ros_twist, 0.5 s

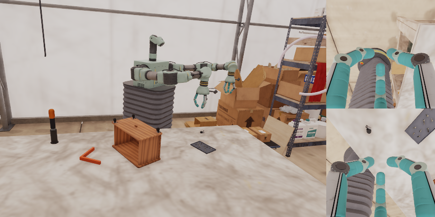R 530 -66 238, -1 -1 -100, -17 -98 1, 27, tips 0 -22 146, 18 11 146, -19 11 146. L 557 489 252, 0 0 -100, 98 -19 0, 27, tips 0 21 146, 18 -11 146, -18 -11 146. Base. Camera 1114 -1523 705, -50 81 -31, 84 55 6

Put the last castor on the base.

right_twist: {linear: {x: -0.001, y: -0.004, z: 0.000}, angular: {x: 0.00, y: 0.00, z: 0.00}}
right_gripper: {position: 0.027}
right_thumb: {thumb_x: 0.000, thumb_y: 0.000, thumb_z: 0.000}
right_index: {index_x: 0.000, index_y: 0.000, index_z: 0.000}
right_middle: {middle_x: 0.000, middle_y: 0.000, middle_z: 0.000}
left_twist: {linear: {x: -0.001, y: -0.004, z: 0.002}, angular: {x: 0.01, y: 0.00, z: 0.00}}
left_gripper: {position: 0.027}
left_thumb: {thumb_x: 0.000, thumb_y: 0.000, thumb_z: 0.000}
left_index: {index_x: 0.000, index_y: 0.000, index_z: 0.000}
left_middle: {middle_x: 0.000, middle_y: 0.000, middle_z: 0.000}
cmd_vel: {linear: {x: 0.019, y: 0.031}, angular: {z: 0.141}}
